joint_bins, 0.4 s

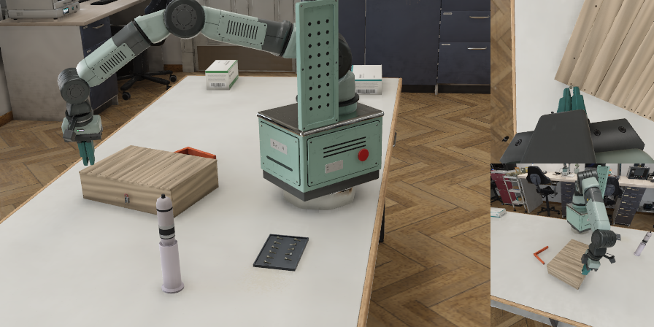R joints -57 67 13 57 -29 60 106, 334 519 129, 20 -11 -97, -46 -89 0, 6. Camera -1368 1001 772, 81 -46 -37, -51 -86 -5

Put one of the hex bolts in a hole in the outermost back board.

190 133 180 136 181 119 78 0
